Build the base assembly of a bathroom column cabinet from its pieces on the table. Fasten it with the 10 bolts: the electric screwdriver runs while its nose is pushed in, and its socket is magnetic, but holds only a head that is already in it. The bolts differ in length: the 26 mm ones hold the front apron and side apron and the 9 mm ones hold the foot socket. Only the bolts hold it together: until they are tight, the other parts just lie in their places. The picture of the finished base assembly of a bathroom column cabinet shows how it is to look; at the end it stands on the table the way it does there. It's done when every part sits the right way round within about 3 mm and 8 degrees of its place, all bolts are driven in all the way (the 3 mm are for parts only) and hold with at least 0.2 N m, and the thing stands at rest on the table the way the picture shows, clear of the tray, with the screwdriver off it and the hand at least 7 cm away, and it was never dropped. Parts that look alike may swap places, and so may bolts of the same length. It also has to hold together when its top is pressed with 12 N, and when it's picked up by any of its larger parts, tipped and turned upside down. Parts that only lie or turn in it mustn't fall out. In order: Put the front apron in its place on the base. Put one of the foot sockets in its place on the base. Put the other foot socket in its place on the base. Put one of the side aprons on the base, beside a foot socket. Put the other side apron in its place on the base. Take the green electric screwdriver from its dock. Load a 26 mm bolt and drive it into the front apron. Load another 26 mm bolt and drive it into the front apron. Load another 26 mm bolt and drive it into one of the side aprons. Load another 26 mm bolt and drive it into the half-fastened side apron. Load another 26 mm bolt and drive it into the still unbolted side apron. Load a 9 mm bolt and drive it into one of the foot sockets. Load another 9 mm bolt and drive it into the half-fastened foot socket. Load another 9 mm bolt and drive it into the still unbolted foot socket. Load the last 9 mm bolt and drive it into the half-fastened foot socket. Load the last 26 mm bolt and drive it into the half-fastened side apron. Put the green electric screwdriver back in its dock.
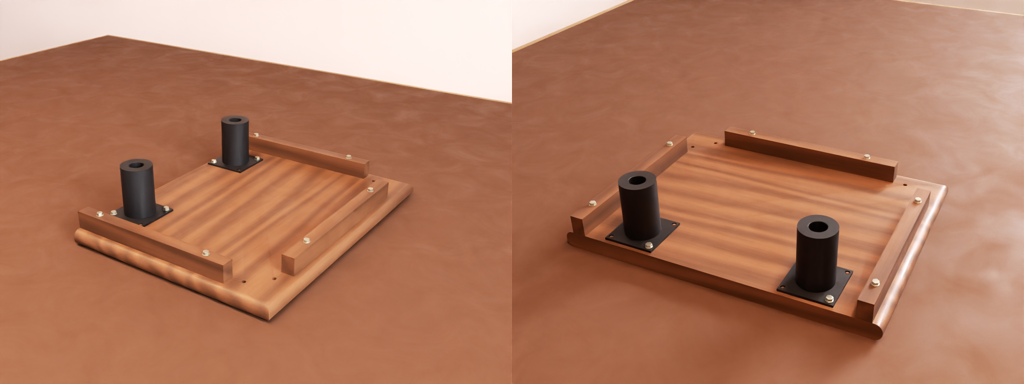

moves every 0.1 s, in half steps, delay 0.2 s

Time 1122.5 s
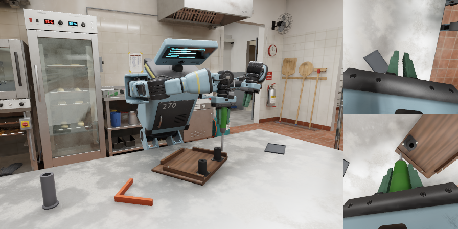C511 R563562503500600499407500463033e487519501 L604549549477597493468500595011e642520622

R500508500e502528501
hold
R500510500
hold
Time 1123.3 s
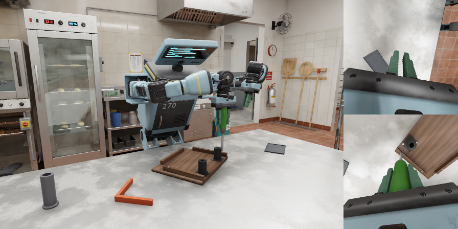C511 R563563503500600499407500463033e488523501 L604549549477597493468500595011e642520622

R498510499
hold
hold
hold
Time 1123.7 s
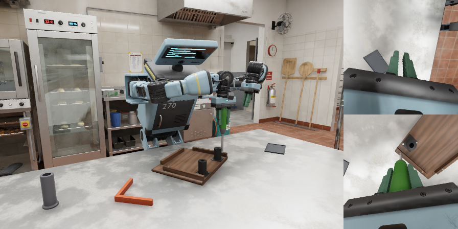C511 R563563503501600499407500463033e487523501 L604549549477597493468500595011e642520622

hold
R500510500
hold
hold
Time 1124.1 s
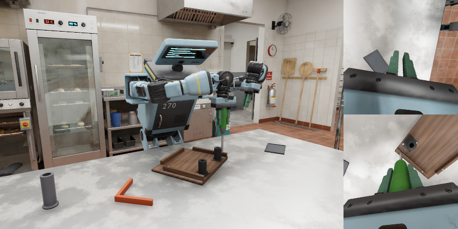C511 R563563503501600499407500463033e487523501 L604549549477597493468500595011e642520622

hold
hold
R500510500
hold
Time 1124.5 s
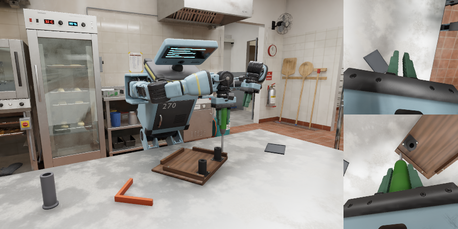C511 R563563503501600499407500463033e487523501 L604549549477597493468500595011e642520622

hold
hold
hold
R500510500
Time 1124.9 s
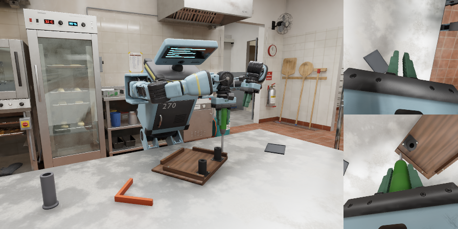C511 R563564503501600499407500463033e487523501 L604549549477597493468500595011e642520622

hold
hold
hold
hold
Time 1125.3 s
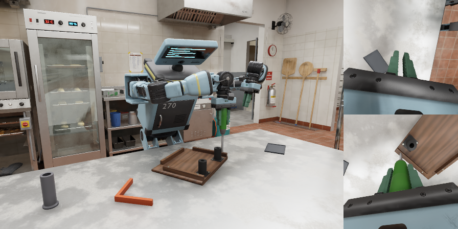C511 R563564503501600499407500463033e487523501 L604549549477597493468500595011e642520622

R500510500
hold
hold
hold
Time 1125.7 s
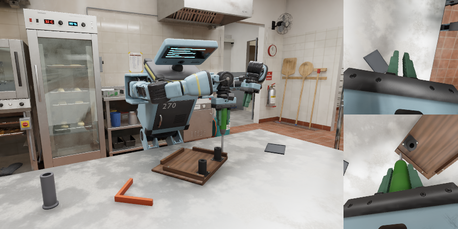C511 R563564503500600499407500463033e487523501 L604549549477597493468500595011e642520622

hold
R500510500
hold
hold
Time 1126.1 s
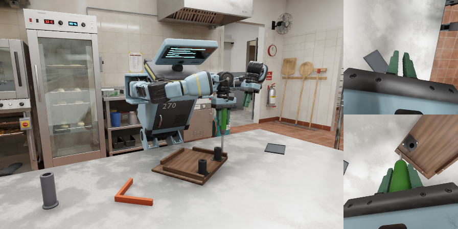C511 R563564503500600499407500463033e487523501 L604549549477597493468500595011e642520622

hold
hold
R500510500
hold
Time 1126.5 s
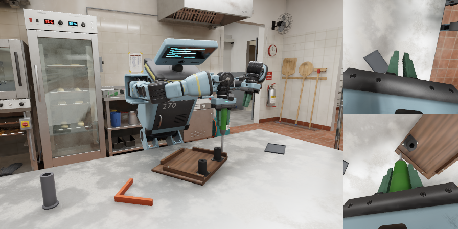C511 R563564503500600499407500463033e487523501 L604549549477597493468500595011e642520622

hold
hold
R500510500
hold
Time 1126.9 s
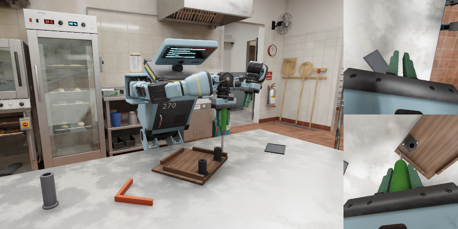C511 R563564503500600499407500463033e487524501 L604549549477597493468500595011e642520622

hold
hold
hold
hold
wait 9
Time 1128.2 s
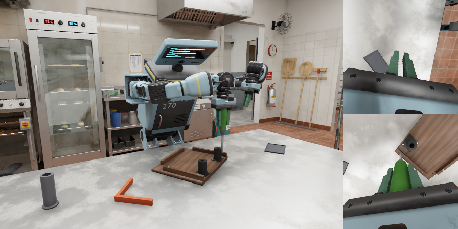C511 R563564503500600499407500463033e487524501 L604549549477597493468500595011e642520622

hold
hold
hold
hold
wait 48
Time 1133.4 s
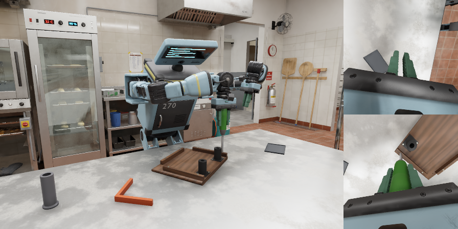C511 R563564503500600499407500463033e487524501 L604549549477597493468500595011e642520622

hold
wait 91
R500506500502496501500
R500488500
R500446500500498500500
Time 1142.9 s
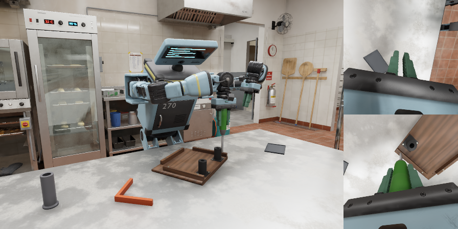C511 R563564503500600499407500463033e487524501 L604549549477597493468500595011e642520622

R497422501e501444503
R497438501e498446504 Le500500500
R498470499
R501480498
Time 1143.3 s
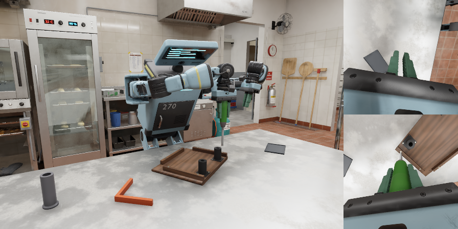C511 R563554503500600499408500461033e488517501 L604550549477597493468499595011e642520622

R500488500
R502480501e501484503
R500484500
hold
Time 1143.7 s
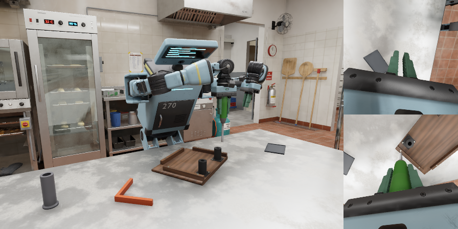C511 R563550503500600499408500461033e488514502 L604549549477597493468499595011e642520622

hold
hold
hold
hold
hold
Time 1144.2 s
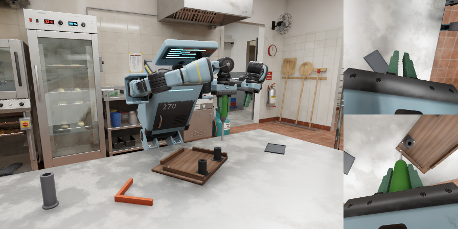C511 R563548503500600499408500461033e488512502 L604549549477597493468500595011e642521622

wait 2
B500498500
B499494500
B498489500
B497484500
B496480500
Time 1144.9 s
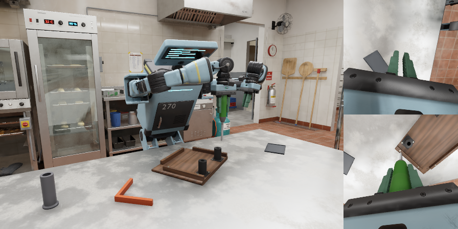C511 R562549503500600499408500461033e487512502 L603549549477597493468499595011e641521621

B495476499
B494472499
B494469500
B494467500
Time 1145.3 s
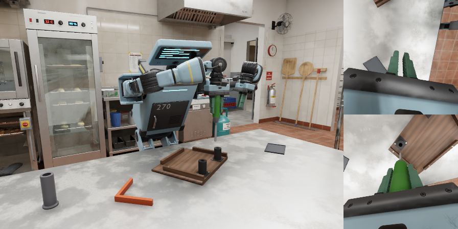C511 R552548500500600499408500461033e479512499 L593549546477597493469499595011e633521619

B493465499
B493464499
B493463500
B493463500
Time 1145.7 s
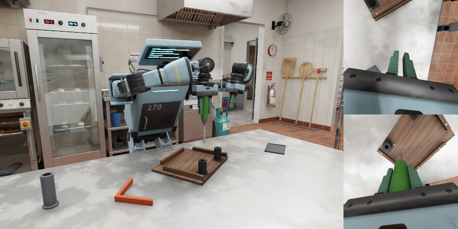C511 R538549495500600499408500462033e465512495 L579549541477597493469499595011e619521614

B493464500
B493465499
B493467499
B494469500
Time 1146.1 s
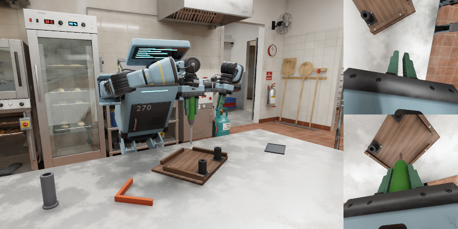C511 R522548490500600499408500462033e449512490 L563549536477597493469499595011e603521609

B495472500
B495475500
B496479499
B497483500
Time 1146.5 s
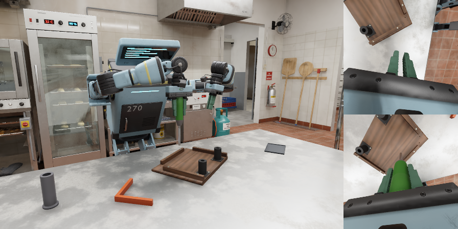C511 R509548486500600499408500462033e435512486 L550549532477597493469499595011e590521605

B498487500
B498492500
hold
hold
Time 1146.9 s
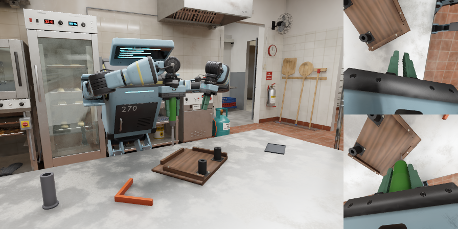C511 R502548484500600499408500462033e428512484 L543549530477597493469499595011e582521603

hold
hold
hold
hold
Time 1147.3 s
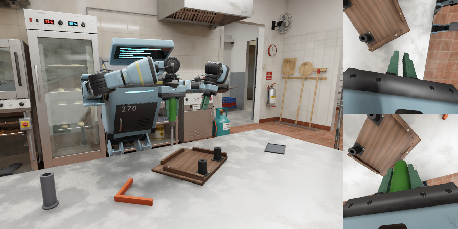C511 R502548484500600499408500462033e427512484 L543549530477597493469499595011e581521603

hold
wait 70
R493496496500502500500
R481494489500504500500e480490490
R465494476500506500500e461480485
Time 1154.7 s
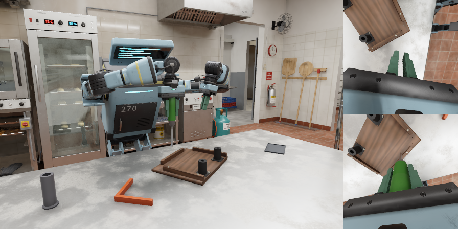C511 R502548484500600499408500462033e427512484 L543549530477597493469499595011e581521602

R450492465500508500500
R436490453500512500500
R425490448502516501500e432498476
R423486444500516500500 Le501508498
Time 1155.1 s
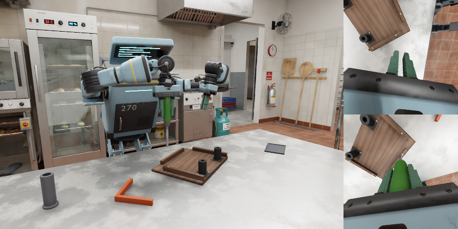C511 R495547479501600498406500466033e419509481 L543549530477597493469500595011e581519603

R423486443500516500500e430496484
R421488443500516500500
R421482443500516500500e427478494
R420490445499516502500e430478497
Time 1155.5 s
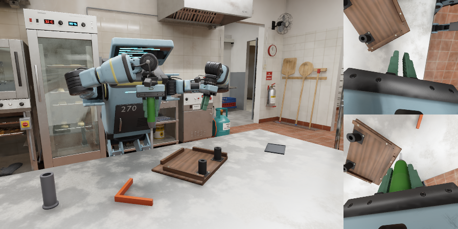C511 R478546467500600499403500477033e404510476 L543550530477597493469499595011e581521602

R422490442500516500500
R422488442500516500500
R418486440500516500500e443498503
R417484442499516502500 Le501502498
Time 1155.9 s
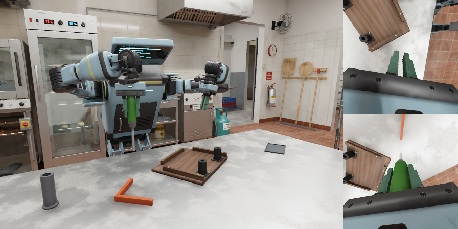C511 R461543455500600499401500489033e388507475 L543549530477597493469500595011e581520603

R416488444499516502500
R419486443500516500500e454496507
R422488442500516500500
R423488443500516500500
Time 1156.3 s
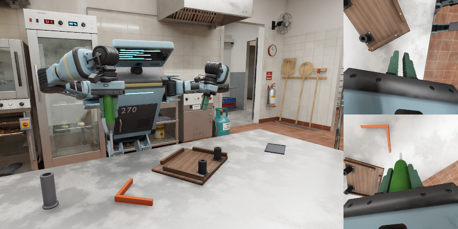C511 R443541442500600499400500501033e377507475 L543549530477597493469500595011e581521602

R423490444500516500500
R423488444499516502500
R422488442499516502500e484492506
R423490443500514500500 Le501504498
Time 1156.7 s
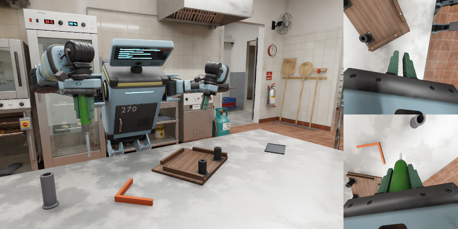C511 R426539429500600499401500514033e369507477 L543549530477597493469499595011e581520603

R424492445498514499500e494492504
R435500455499512502500
R452494466497510501500
R469508481499506502500
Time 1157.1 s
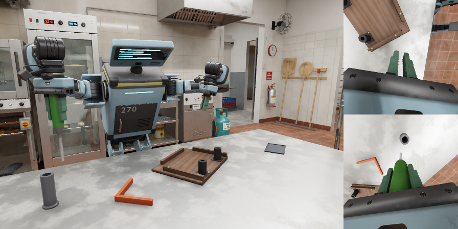C511 R409538417500600500403500525033e367507477 L543550530477597493469499595011e581521603

R483508489500504500500
R494504495
R498500499
hold
